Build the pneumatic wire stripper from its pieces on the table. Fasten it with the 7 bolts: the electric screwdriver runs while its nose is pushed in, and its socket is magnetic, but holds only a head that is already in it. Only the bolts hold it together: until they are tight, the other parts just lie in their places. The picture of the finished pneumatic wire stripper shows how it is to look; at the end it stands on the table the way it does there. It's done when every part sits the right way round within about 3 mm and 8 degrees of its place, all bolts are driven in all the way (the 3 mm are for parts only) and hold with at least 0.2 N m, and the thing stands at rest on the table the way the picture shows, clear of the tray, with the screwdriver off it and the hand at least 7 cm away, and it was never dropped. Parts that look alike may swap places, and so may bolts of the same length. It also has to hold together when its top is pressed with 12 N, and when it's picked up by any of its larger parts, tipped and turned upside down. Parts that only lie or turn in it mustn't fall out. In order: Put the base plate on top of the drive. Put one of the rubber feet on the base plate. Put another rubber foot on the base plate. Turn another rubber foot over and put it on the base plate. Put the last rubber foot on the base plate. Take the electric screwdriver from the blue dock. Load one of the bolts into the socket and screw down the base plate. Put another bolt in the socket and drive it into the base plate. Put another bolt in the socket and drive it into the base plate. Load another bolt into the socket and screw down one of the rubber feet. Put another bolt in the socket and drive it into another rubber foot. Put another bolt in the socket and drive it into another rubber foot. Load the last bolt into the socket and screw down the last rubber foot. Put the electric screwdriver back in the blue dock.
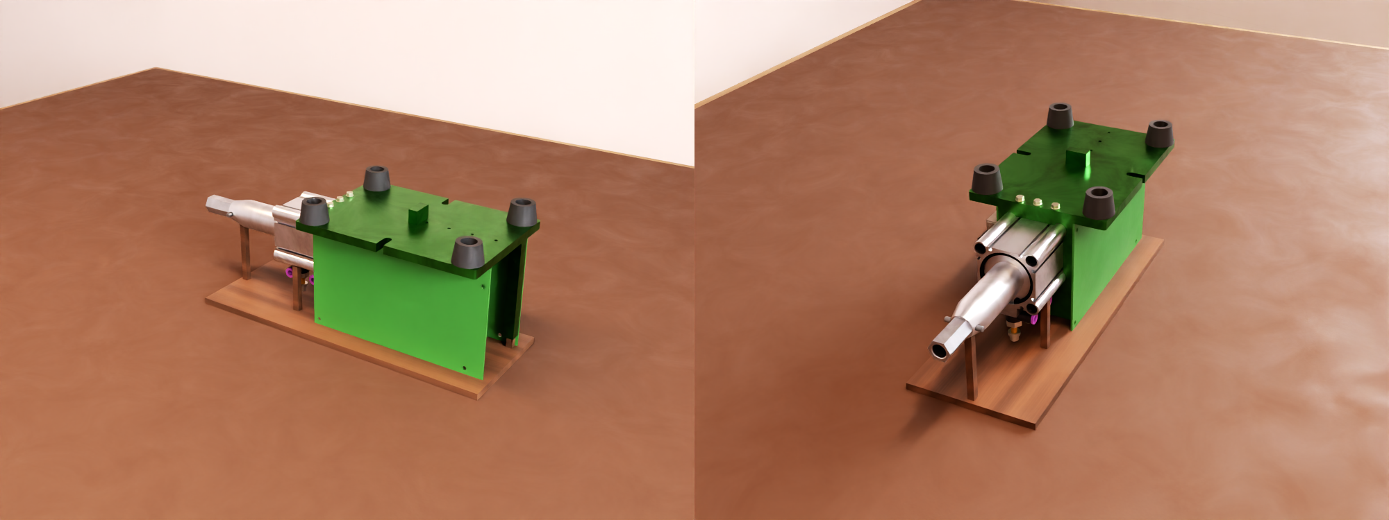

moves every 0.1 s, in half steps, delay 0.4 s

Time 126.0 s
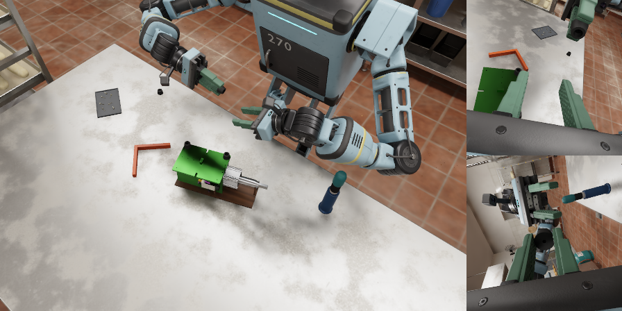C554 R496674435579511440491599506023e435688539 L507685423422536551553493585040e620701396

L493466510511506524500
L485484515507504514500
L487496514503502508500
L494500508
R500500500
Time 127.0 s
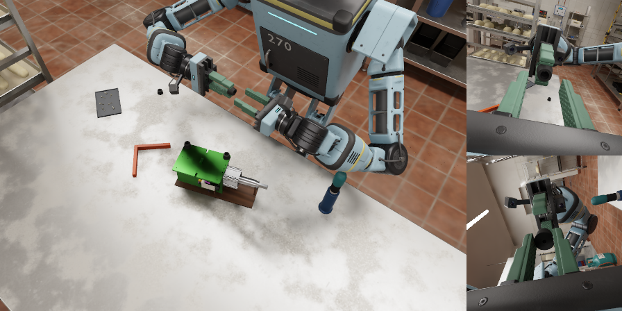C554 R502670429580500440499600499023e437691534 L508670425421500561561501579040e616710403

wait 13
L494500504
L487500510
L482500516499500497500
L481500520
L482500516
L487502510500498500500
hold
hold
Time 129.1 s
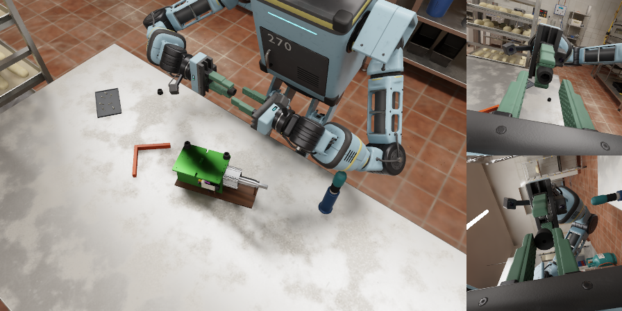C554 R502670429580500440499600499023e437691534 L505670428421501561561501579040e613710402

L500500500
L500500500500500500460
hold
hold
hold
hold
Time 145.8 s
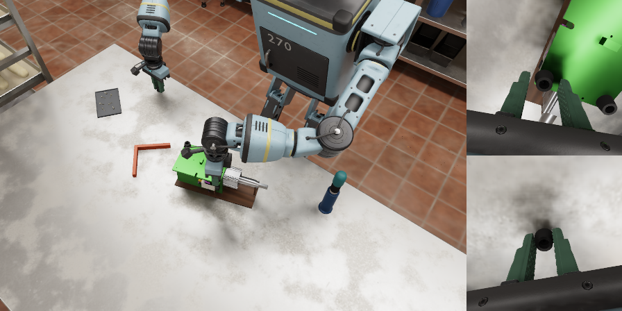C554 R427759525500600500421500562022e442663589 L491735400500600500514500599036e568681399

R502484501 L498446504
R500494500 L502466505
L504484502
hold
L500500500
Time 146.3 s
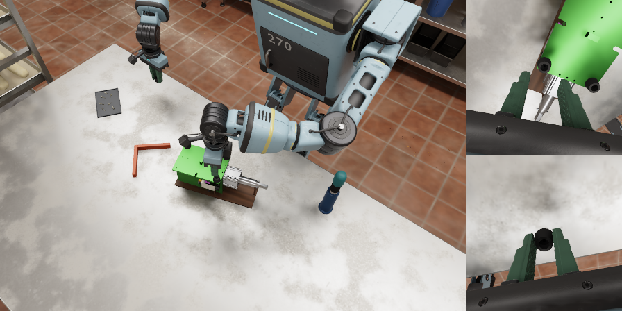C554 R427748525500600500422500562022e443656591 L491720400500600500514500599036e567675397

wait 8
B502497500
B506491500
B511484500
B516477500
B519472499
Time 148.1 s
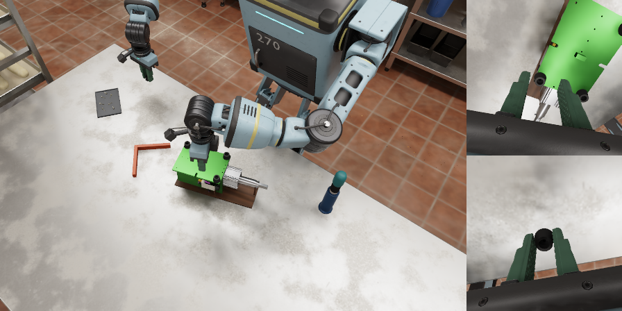C554 R413748526500600500422500562022e427656593 L477718402500600500515500599036e551674398

B513481499
B509487500
hold
hold
hold
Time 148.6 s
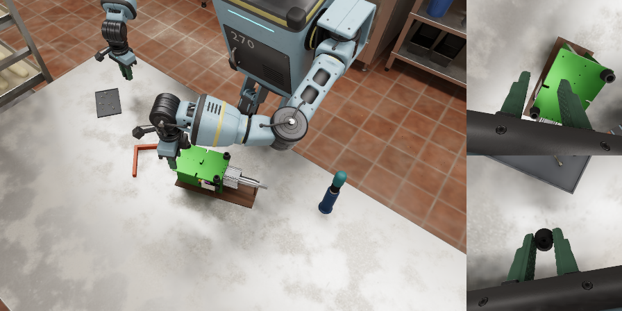C554 R394748528500600500422500562022e409656594 L457718403500600500515500599036e533674399

hold
hold
hold
hold
hold
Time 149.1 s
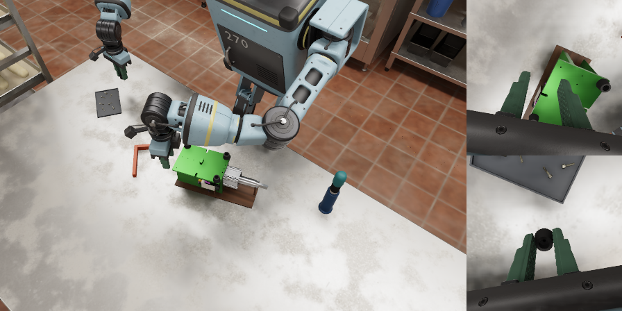C554 R392748528500600500422500562022e408656594 L455717403500600500515500599036e531674399

hold
hold
hold
hold
hold
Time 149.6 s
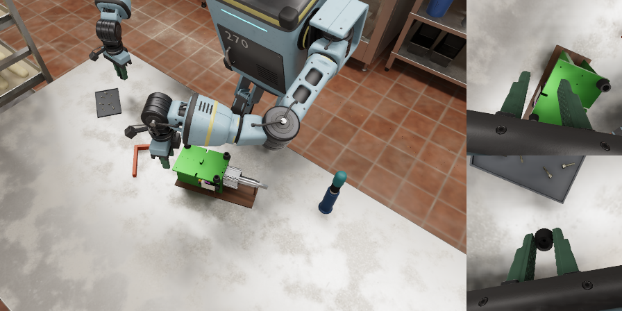C554 R391748528500600500422500562022e408656594 L455718403500600500515500599036e531674399

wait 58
R502500496 L504500500500498500526
R509498484 L517498501500492500500
R518494468 L536496498500488500500
R531492448 L562494492500486500500
R543490431 L584492488500486500500e579504464
R549486421 L593490490500486500500e588488462
R548484414 L596488493501484498500
R549486410 L599488497503484499500
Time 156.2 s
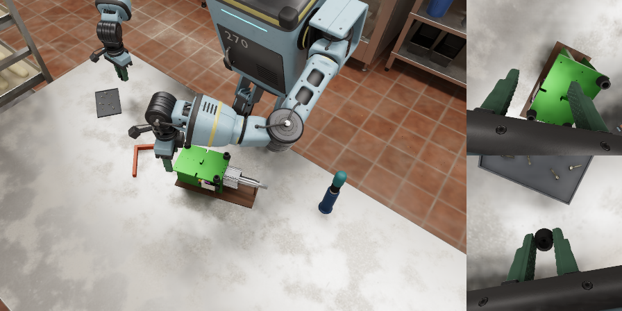C554 R394747523500600500422500562022e406661591 L461717403500600500508500600062e539676396

R550488408 L601492498503486499500e599480477
R551488411 L603492494500486500500
R550488415 L602490491500486500500e602480491
R551488415e497542405 L602494491501486498500
R550486415 L600494491501486498500
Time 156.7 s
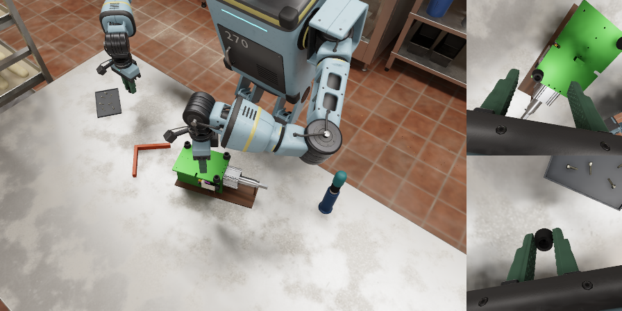C554 R407743500500600500422500562022e401679573 L487714401500600500494500600062e565673387

R549486412 L601492489503484499500
R553488412 L601492487503484499500
R556488411 L601488489500486500500
R556488411 L602486491500486500500
R552488414 L602486491501486498500
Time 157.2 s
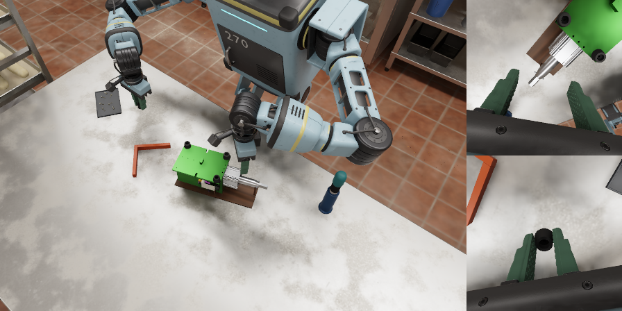C554 R421740475500600500422500562022e401691547 L515712398500600500480500598062e594669388

R550486415e523484405 L602488491501486498500
R547484416e521470409 L603490494500486500500
R547480416 L601490493500486500500
R547484416 L600490491501486498500
R546486413 L601490489501486498500
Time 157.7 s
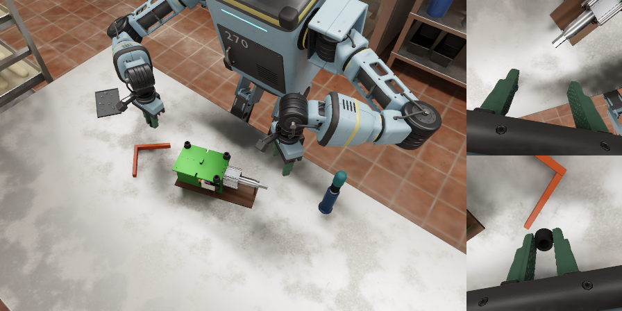C554 R436736451501600500422500562022e407694518 L543709395500600500466500594062e623661400

R547484409 L600494491500484500500
R549488412 L588510492500486500500
R546504424 L559546495500490500500
R536520441e548488455 L528580497500494500500
R519530467 L508592497
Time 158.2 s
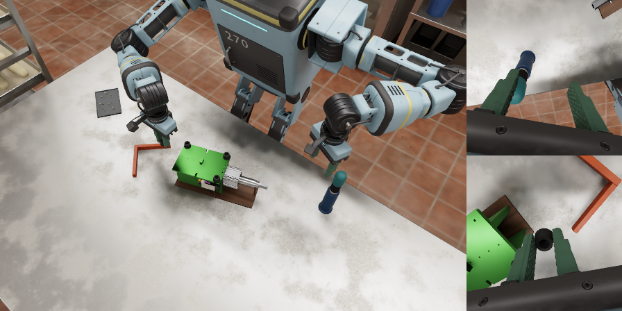C554 R449732427501600500422500563022e420689494 L571706393500600500454500589062e645649423

R505526489 L501584498
R500516500 L498560499
L498534499
L499514502
hold
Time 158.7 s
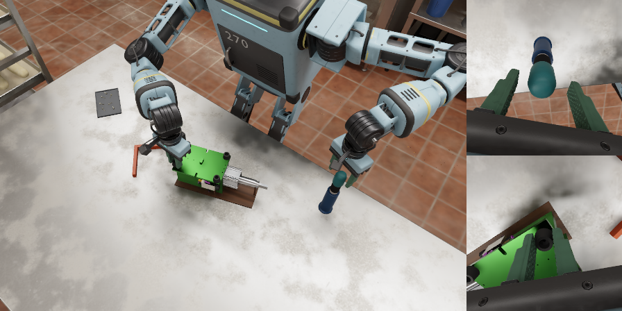C554 R458735411500600500422500562022e431687483 L582723391500600501448499585062e647647426

hold
hold
hold
hold
hold
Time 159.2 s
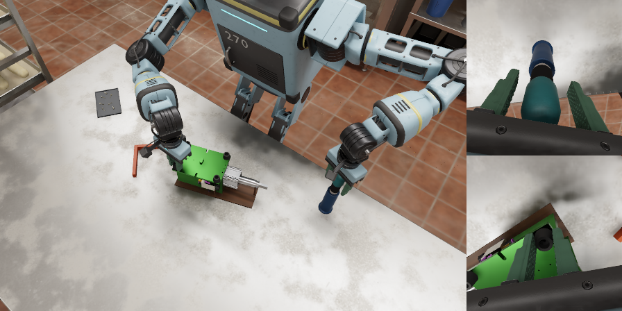C554 R458736411500600500422500562022e431687483 L582730392500600500448500585062e646647425

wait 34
R500502500 L501500498500500500460
R500506500 L501500498500500500460
R500510500 L501500498500500500460
R500510500 L501500498500500500460
hold
hold
hold
hold
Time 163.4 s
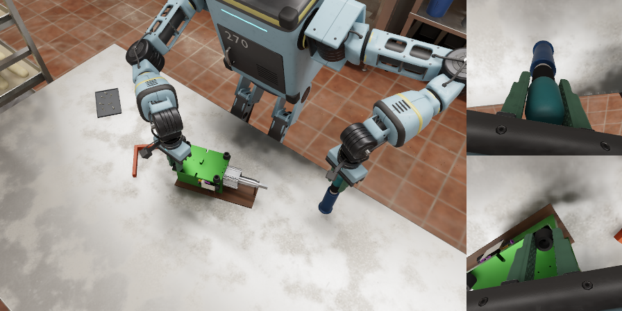C554 R458738411500600500422500562022e431688483 L582730391500600500448500585035e646647425

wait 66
R500502500500500500515 L499498502
R500502500500500500514 L501486503
R500500500 L501470503e506500511
R499484502 L501444503
R496470505500498500481 L501418503
R479464524502488501500 L502404501
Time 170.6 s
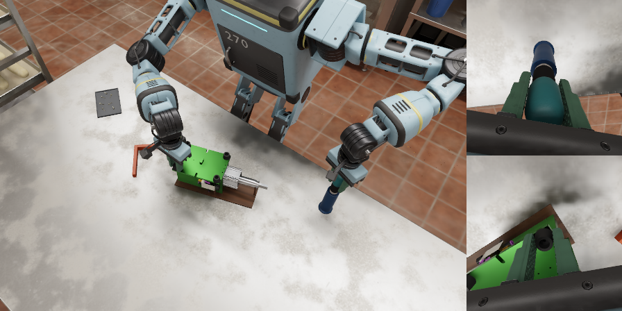C554 R458738411500600500422501562036e431688483 L582730391500600500448500585034e646647426

R459466545503480499500 L499402497
R445488563503476499500 L486402503e498510495
R437514575504474500500 L467410510501502498500
R435526581504474500500 L439440515501504498500
R432526582503474499500 L414472518500504500500
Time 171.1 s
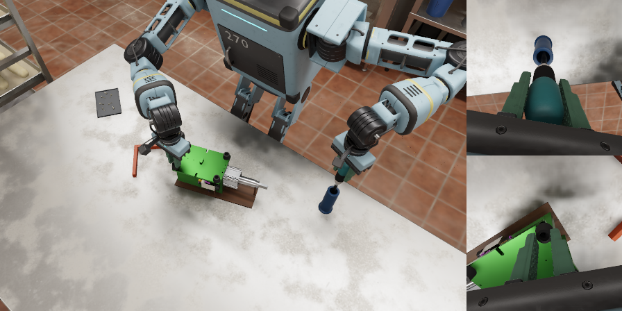C554 R455732415500600501418500557017e426686487 L583710391500600500448500585034e649645431

R431526579504476500500e446502581 L404488522500506500500
R435526576504476500500 L404492526500506500500
R436524573504474500500 L404490526499504502500
R436524573504474500500 L404486526499504502500
R436526577504476500500 L401486527502506501500
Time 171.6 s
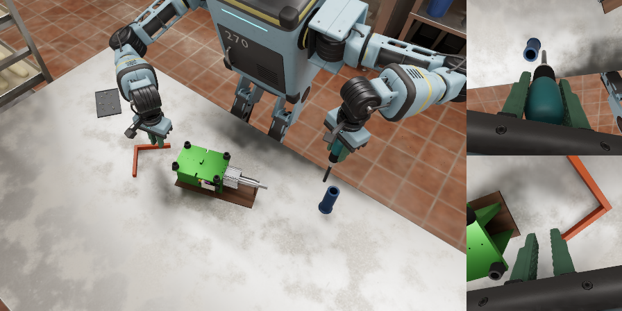C554 R437736436500600503407499536017e410689508 L568693395500600500450500587034e639652414

R436526579503476499500 L399488528502506501500e387510434
R432524582503474499500 L403488528500506500500e396482449
R432520582503476499500 L408484528e403464463
R435522581504476500500 L407484523500504500500e403460472
R436526579504474500500 L404486520500506500500e401458477
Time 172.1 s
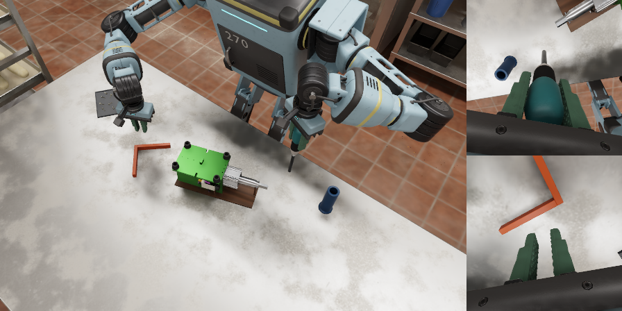C554 R420743457499600506401498512017e401688531 L541690403500600500455500589034e610660393

R436530577504474500500 L401490523500506500500
R433522576503476499500 L399488527499506502500e395482492
R432520577503476499500 L405486529e403468502
R436526579504474502500 L409488529501504503500e412460508
R441532571504474502500 L410488527501506503500
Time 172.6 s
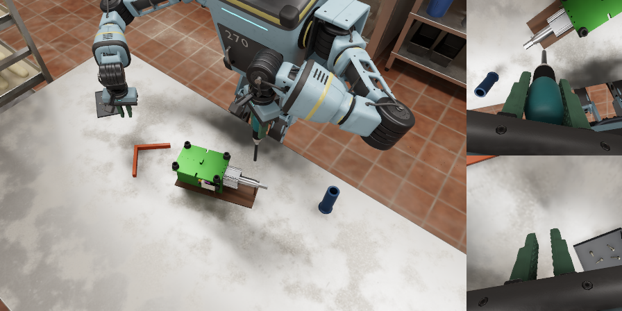C554 R401750480498600509401499487017e397683553 L514687410501600500459500591034e581651385

R451536558503478499500 L411486525500506500500
R471532533500486500500 L407486525499506502500
R493532512e503500499 L406492527499504502500
R499520502 L406490527500504500500
L405486524500506500500
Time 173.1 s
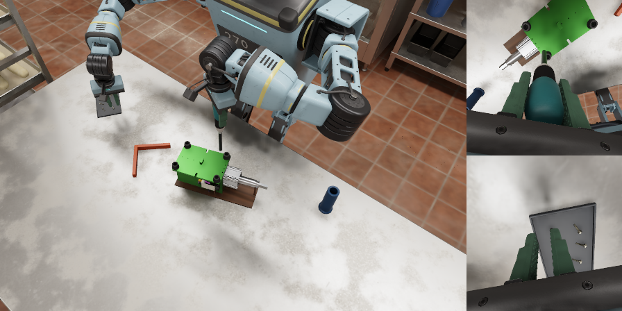C554 R384757500495599512407500464017e398679567 L488684418500600500464500593034e555644388

L409492524499506502500
L418492524499506502500
L441492516
L464494508501504503500
L484496502
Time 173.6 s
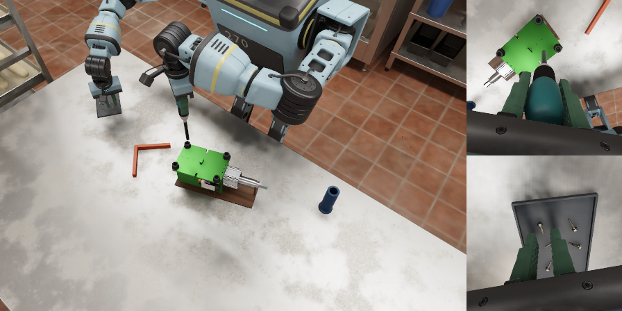C554 R382763503495599512408500460017e399679567 L462681425501600500468500595034e530641399

hold
hold
hold
hold
hold
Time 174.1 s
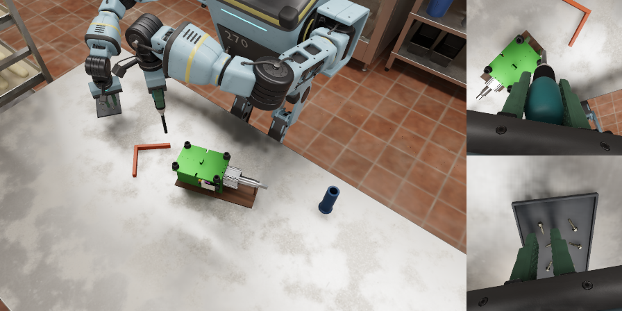C554 R381763503495599511408500460017e399679567 L450680428500600500471500596034e523640405

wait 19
R500500500500500500495
R502504501
R502510501501496498500
R502510501
R500508500
R500508500
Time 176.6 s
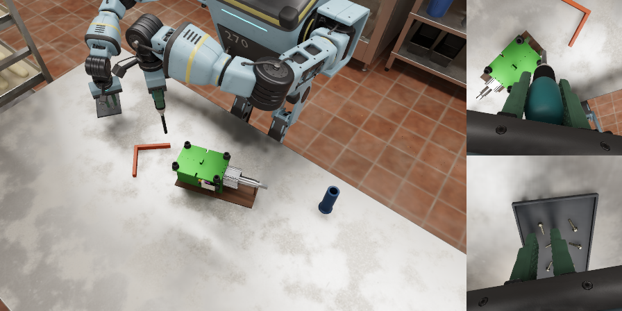C554 R381763503495599511408500460012e399679567 L450680428500600500471500596034e523640405

R500508500
hold
hold
R500502500500500500488
hold
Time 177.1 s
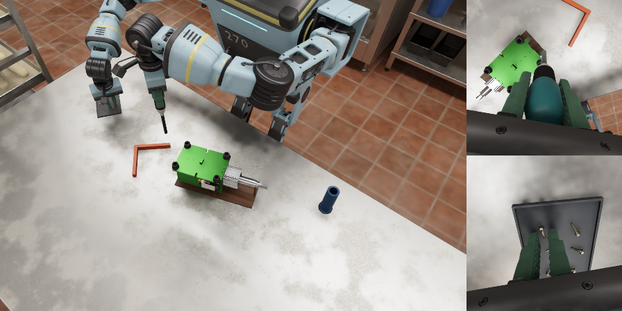C554 R382765503495599512409501459012e399680566 L450680428500600500471500596034e523640405

hold
hold
hold
L499498502
hold
hold
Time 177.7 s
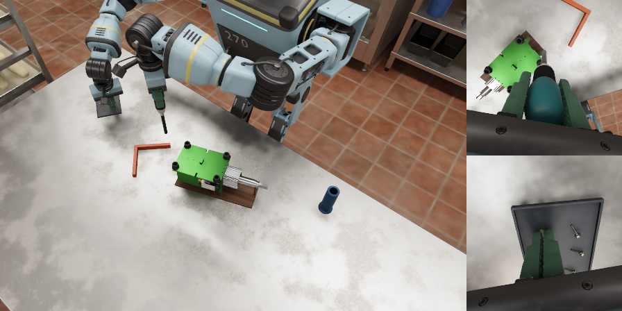C554 R382765503495599511409500459002e399680566 L450680428500600500471500596034e523640405

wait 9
R499496502
R500482500 L503498499e503492497
R506462492492502499500 L505498498
R520442474477506497500 L507498499
R534440456467510495500 L506496501
R551462446466512494500 L506500501
R562478437466512494500 L507500499
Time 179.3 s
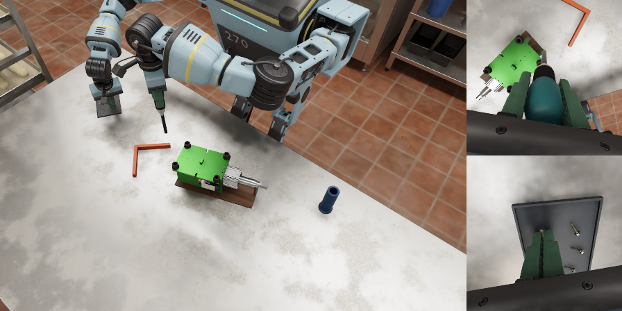C554 R382763503495599511409500459002e399679568 L451680428500600500471500596034e523640404

R564480432466512494500 L507500499
R565478430464512493500 L507500499
R566476428463512495500e502506496 L507500499
R567476429465510496500 L509500499
R566476428465510496500 L509500499
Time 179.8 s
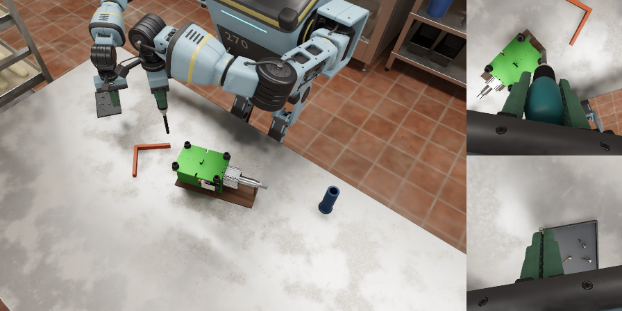C554 R394751489499598481405493469002e400676573 L452680428500600500471500596034e525640403

R567478431464512493500 L510502498
R566478432464512493500 L507500499
R564478436465512496500 L507500499
R564476436465512496500 L509502499
R565476434463510495500 L509502499
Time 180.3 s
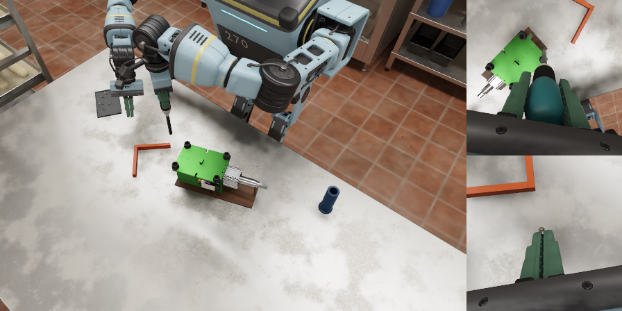C554 R412745469499586449402489483002e400681570 L455680428500600500471500596034e527640402

R565478434463510495500 L510502498
R566478437464512493500e543580466 L510500498
R566478437465512496500 L509500499
R564476438465512496500 L509500499
R558472440465512496500 L509500499
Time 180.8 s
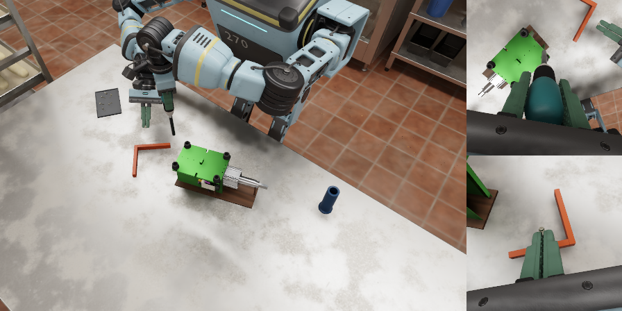C554 R430738450496564423400491497002e406698563 L457681427500600500472500596034e529641400

R546472448467512497500 L508500497
R530476465473510497500 L508500497
R517484481482506497500 L510502498
R507492494492502499500 L509504499
L506510501
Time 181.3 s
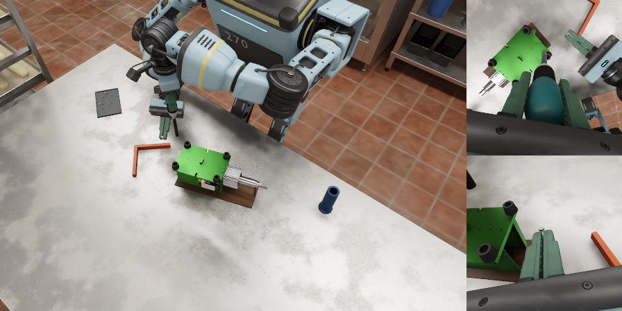C554 R447731433489536407401497510002e424721553 L459682427500600500472500596034e531641399

L507516499
L505516498
L503506499500502500500
R500500500
hold
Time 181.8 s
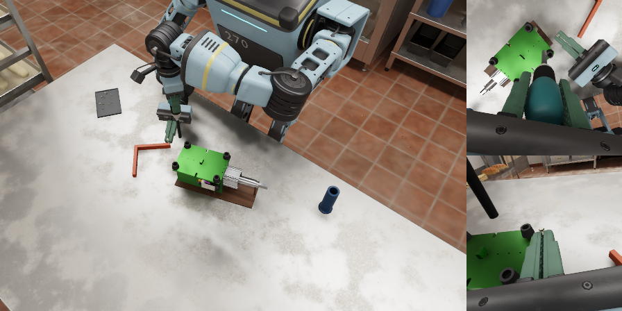C554 R451728429486525404401500515002e430725553 L462684426500600500472500596034e533643397

hold
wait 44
L495500502500504500500
L482502506500516500500
L470504509500526500500
L458504512500528500500
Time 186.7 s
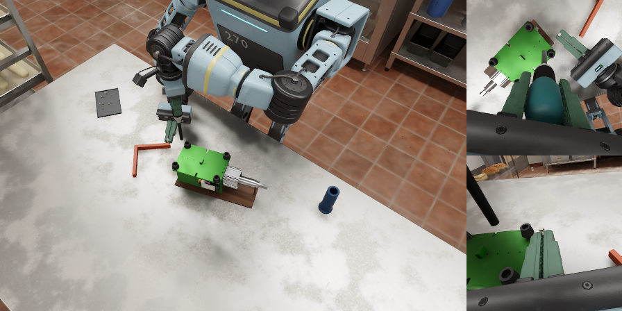C554 R451728429486525404401500514002e430725553 L462685426500600500472500596034e533643397

L455506513499526502500
L463508510497524501500
L476508505498518499500
L490506502500508500500
L500504500
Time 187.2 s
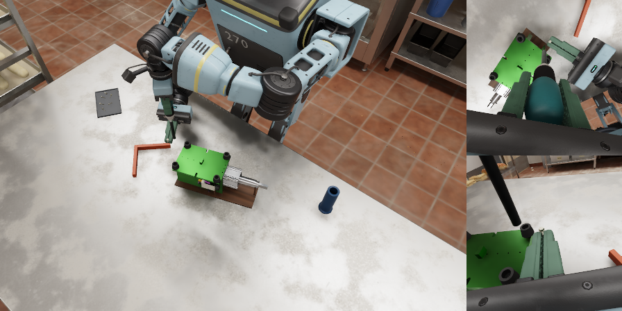C554 R450728429486525404401500515002e430725553 L453687429500600500493500600034e525644402

L502504501
R500498500
Re494496498 L498500504
L497498503
L497500497
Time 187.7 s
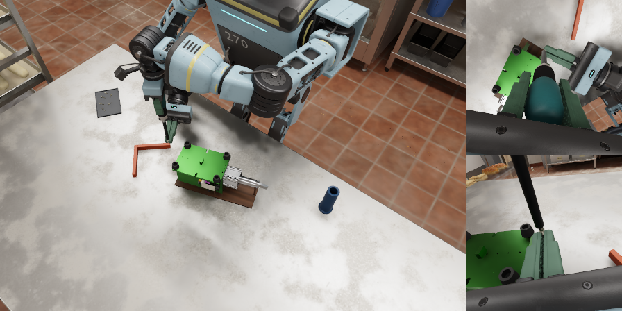C554 R451728429486525404401500514002e430725553 L450689430500600500501500600034e523646404

L501500494
L504500500
hold
L502500501
L500502500
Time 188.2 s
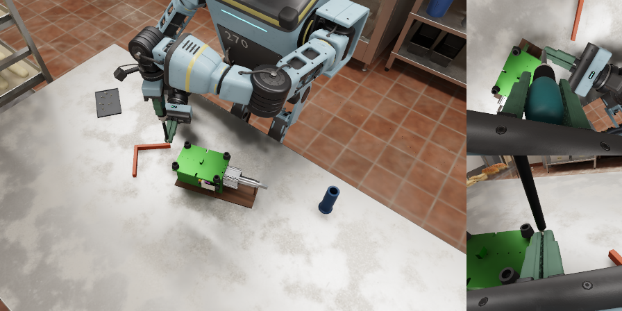C554 R451728429486525404401500514002e429724553 L450689429500600500501500600034e522646404

R500500500
hold
hold
hold
hold
